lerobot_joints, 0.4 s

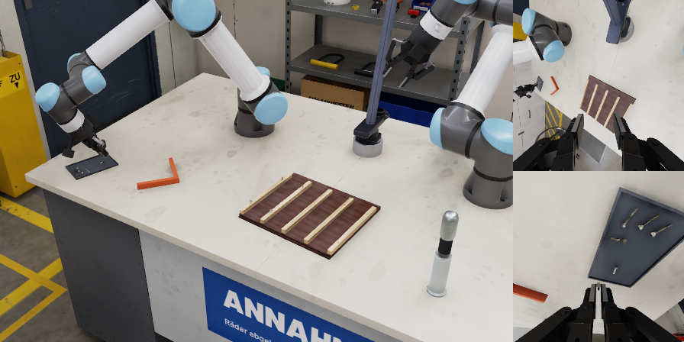R joints -38 33 88 94 102 148, 546 -700 65, -47 10 -88, -8 -99 -7, 6. L joints 12 -49 120 86 63 -150, 209 143 386, 13 -48 -87, -23 84 -50, 42. Camera 1658 630 1026, -71 -46 -54, -54 84 -2
{"right_j1.pos": -38.4, "right_j2.pos": 33.0, "right_j3.pos": 87.7, "right_j4.pos": 94.5, "right_j5.pos": 102.4, "right_j6.pos": 148.0, "right_grip.pos": 7, "left_j1.pos": 11.5, "left_j2.pos": -48.9, "left_j3.pos": 120.0, "left_j4.pos": 85.5, "left_j5.pos": 63.5, "left_j6.pos": -150.0, "left_grip.pos": 49}

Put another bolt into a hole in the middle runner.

{"right_j1.pos": -34.9, "right_j2.pos": 21.4, "right_j3.pos": 100.6, "right_j4.pos": 99.5, "right_j5.pos": 94.4, "right_j6.pos": 137.7, "right_grip.pos": 6, "left_j1.pos": 11.4, "left_j2.pos": -49.0, "left_j3.pos": 120.0, "left_j4.pos": 85.4, "left_j5.pos": 63.5, "left_j6.pos": -150.1, "left_grip.pos": 49}
